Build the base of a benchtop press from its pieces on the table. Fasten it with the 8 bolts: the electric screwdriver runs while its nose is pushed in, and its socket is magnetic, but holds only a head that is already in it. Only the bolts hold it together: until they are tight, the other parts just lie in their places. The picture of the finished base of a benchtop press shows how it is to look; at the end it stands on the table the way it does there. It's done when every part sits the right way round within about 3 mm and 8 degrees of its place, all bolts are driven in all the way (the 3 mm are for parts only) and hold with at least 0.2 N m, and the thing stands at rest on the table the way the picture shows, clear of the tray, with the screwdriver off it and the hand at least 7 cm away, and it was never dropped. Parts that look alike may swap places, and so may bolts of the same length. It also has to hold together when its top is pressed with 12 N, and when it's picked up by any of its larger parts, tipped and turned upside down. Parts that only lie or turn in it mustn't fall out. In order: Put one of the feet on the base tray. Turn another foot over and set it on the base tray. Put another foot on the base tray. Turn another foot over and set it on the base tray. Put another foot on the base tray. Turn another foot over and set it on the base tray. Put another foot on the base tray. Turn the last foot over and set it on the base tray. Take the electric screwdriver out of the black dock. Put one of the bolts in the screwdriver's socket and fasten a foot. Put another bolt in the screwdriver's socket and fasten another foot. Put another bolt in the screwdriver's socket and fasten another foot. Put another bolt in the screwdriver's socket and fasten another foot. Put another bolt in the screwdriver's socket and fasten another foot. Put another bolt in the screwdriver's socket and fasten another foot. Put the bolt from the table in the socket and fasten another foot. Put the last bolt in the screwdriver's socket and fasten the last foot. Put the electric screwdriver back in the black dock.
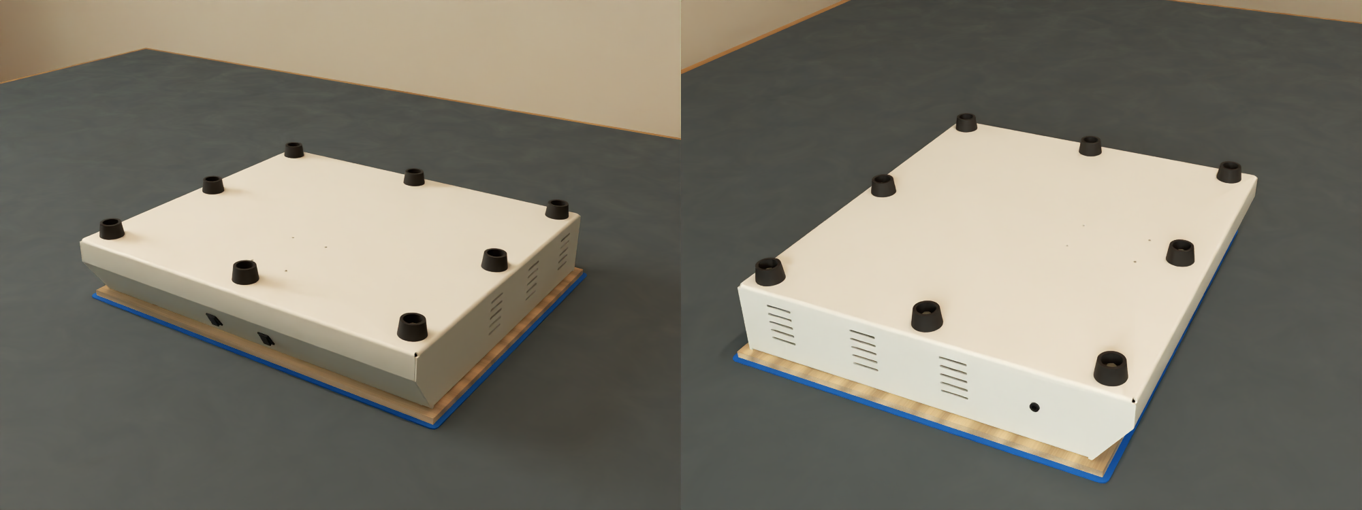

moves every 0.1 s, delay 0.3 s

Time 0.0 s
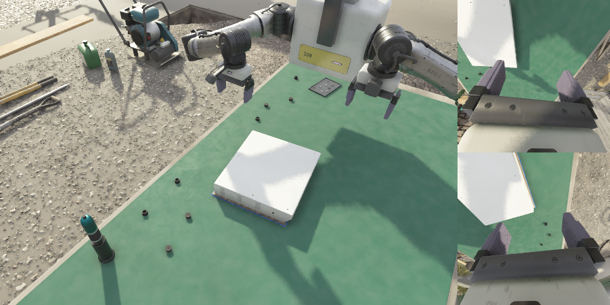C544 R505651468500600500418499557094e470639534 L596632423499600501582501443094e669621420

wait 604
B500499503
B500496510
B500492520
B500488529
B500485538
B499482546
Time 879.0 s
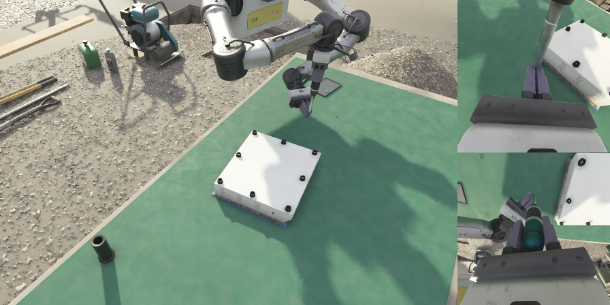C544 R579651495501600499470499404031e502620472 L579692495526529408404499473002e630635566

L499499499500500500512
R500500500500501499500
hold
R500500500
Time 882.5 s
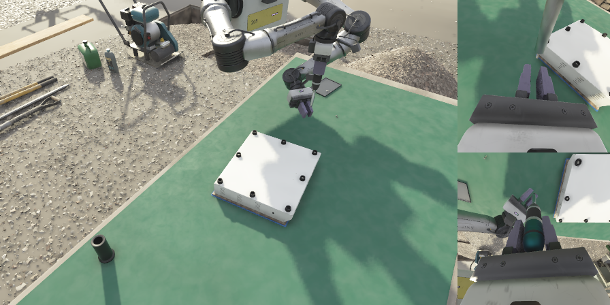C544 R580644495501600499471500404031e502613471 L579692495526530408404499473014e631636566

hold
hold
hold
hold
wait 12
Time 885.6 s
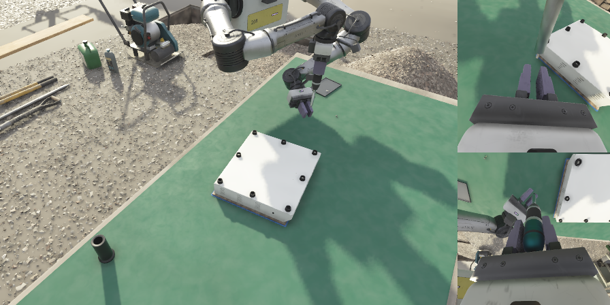C544 R580644495501600499471500404031e502613471 L579692495526530408404499473014e631636566

hold
hold
hold
hold
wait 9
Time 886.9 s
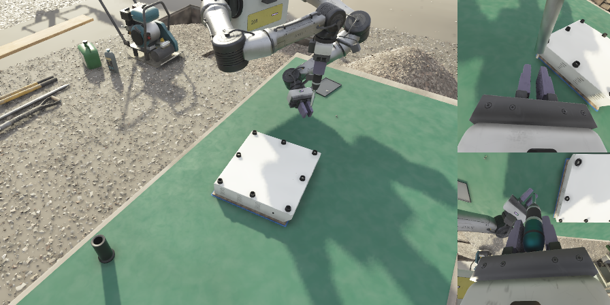C544 R580644495501600499471500404031e502613471 L579692495526530408404499473014e631636566

hold
hold
hold
hold
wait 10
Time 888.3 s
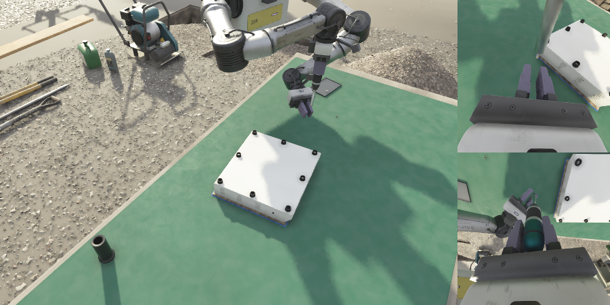C544 R580644495501600499471500404031e502613471 L579692495526530408404499473014e631636566

hold
hold
hold
hold
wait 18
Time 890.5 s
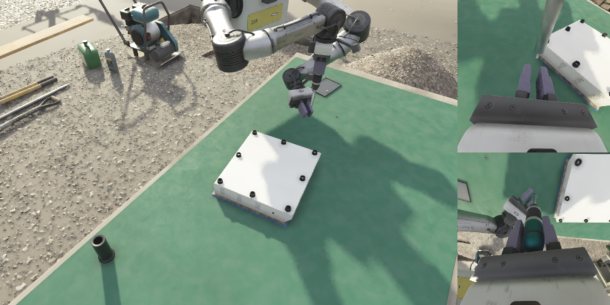C544 R580644495501600499471500404031e502613471 L579692495526530408404499473014e631636566

hold
hold
hold
hold
hold
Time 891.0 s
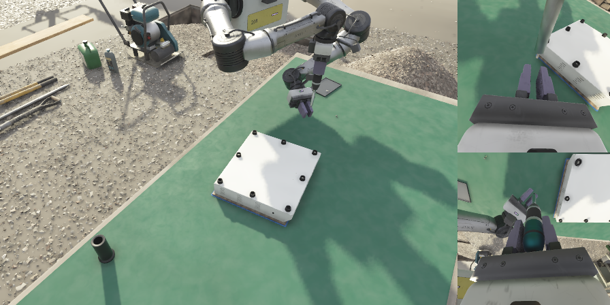C544 R580644495501600499471500404031e502613471 L579692495526530408404499473014e631636566

R499498499 L500500503
R496495496500501500500 L498500510
R492494493500502500500 L498499516500498500500
R486497489500502500500 L501497517502494501500
R481501484500503500500 L505496513504490503503
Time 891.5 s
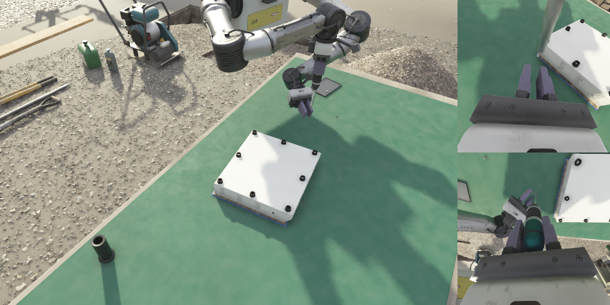C544 R579644495501600499471500404031e502613471 L578692496526530408404499473014e631636566

R476503479500504501500 L508495507505486504500
R473504476500505501500 L510494504506484504500
R471505475500505500500 L511493503506484504500
R470505475500505500500 L511493503506483505495
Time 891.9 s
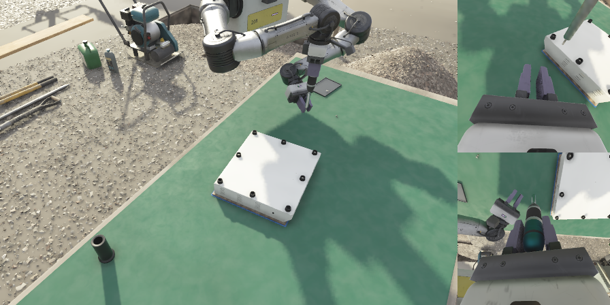C544 R573643489501600499467500406031e495613470 L580691503534534413407498463014e632637567

R470504474500505500500 L511493503506483505500
R470504474500506500500 L511493503506483504493
R470505474500506500500e468499505 L511493504506483504500
R470505475500505500500 L510494504506484505500
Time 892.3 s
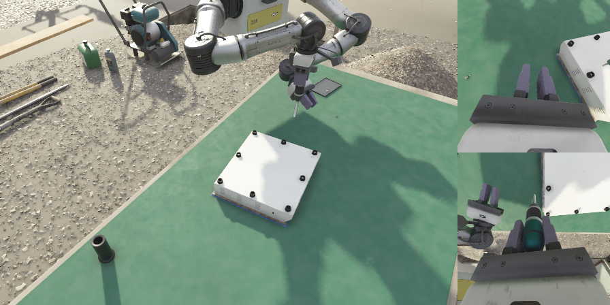C544 R560645478501600499460500408031e481615470 L584688504552545427420496440017e631639568

R469505475500505500500 L510495504505484506500
R469505474500505500500 L511496504504483506500
R470505474499505500500 L511497504504483506500e498502498
R470505474499505501500 L510498504504484506500e498496496
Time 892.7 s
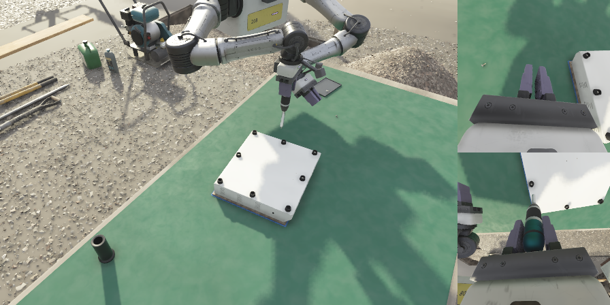C544 R547648466501600499452500412031e467615472 L589685506564555446437497422010e630640568

R470504474500505501500 L509498504503484506500e499493496
R470503475500505500500 L509498504503483507500e499491497
R470504475500506500500 L509500504503483507500e500492498
R470505474500506500500 L509500505502484507500e502492498
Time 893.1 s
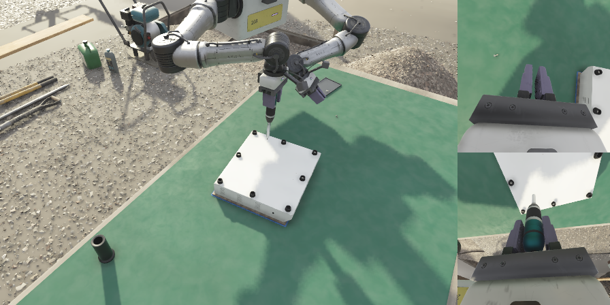C544 R534650455500600499446499416031e456616475 L594684508569564467459497409010e630641567

R470506475500505500500 L509501505501484507500e503493499
R470505476500505500500 L509500504501483507500e503492499
R470504475499505500500 L508501503501483508500e503492500
R470504474499505500500 L507501504501484508500e504492501
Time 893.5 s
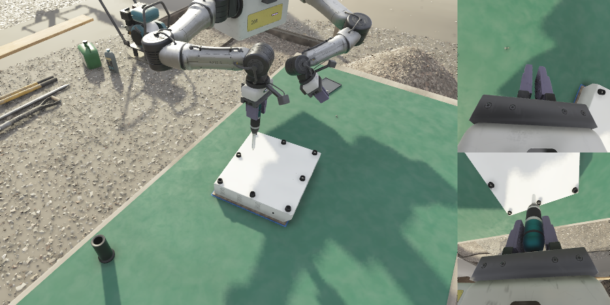C544 R520653443501600499439500421031e448616479 L597684510568572486484497401010e630638566

R471504475500505500500 L508500505500484507500e505491502
R471505476500505500500 L508501504499484507500e506492502
R473504477500505500500 L507501504499484508500e507492503
R476504479500504500500 L507501504498483507500e508491503
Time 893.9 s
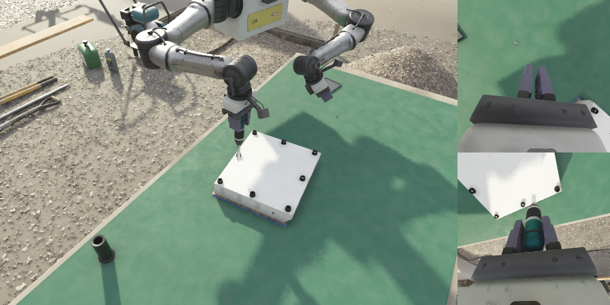C544 R507655432501600499433500426031e442616481 L601685513560580504510497400010e631634566

R481505483499503500500 L508500503497483507500e508490504
R487508489499503501500 L507500504497484507500e509491505
R493509494 L507500504497484507500e509490506
R497509498 L507502504497484507500e510491506
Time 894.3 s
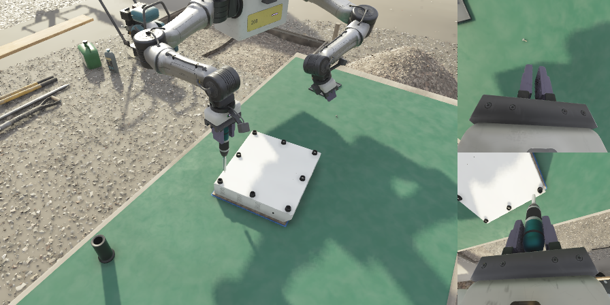C544 R496658422501600499428500431031e440616482 L604685514549586515535497406010e634630567

L507500503496484507500e511491507
R500501500 L507501503496484506500
L507502503495484506500
L506505503495483506500
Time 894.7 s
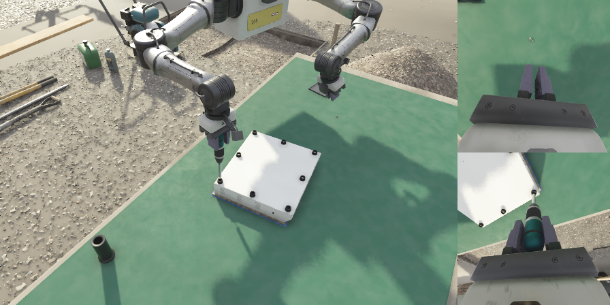C544 R493662420500600498427499432031e440617482 L607686516535592521557497418010e639626570

L506507503495483505500
L507508503494484505500
L507510503494484505500
L507512502494484504500
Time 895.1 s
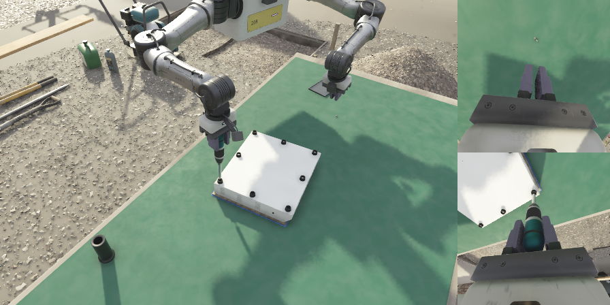C544 R494662420500600498427499432031e440618482 L610687518521596521576498435010e644628575

L507515502493484503500
L507516502493483503500
L508517503493483503500
L508519502493484502500
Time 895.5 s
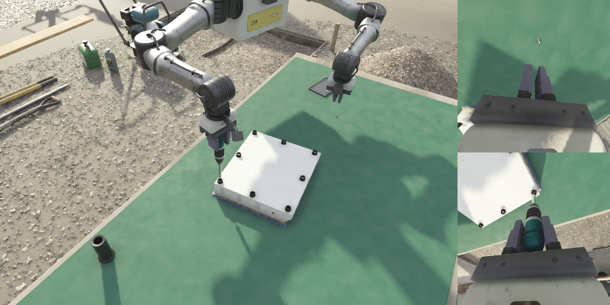C544 R494662420500600498427499432031e440618482 L613692519510598516590498456010e648633581

L507520502493484502500
L507519502492484502500
L507518503492484502500
R500499500 L508518503493485501500
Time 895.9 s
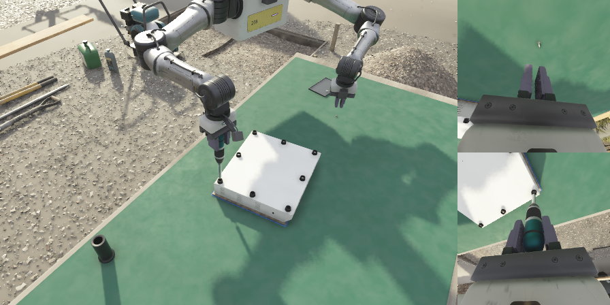C544 R494662420500600498427499432031e440618482 L616700520504600507598498481010e651639588

L507516502494487501500
L505513501495489501500
L503510500496492501500
L502506500497495501500
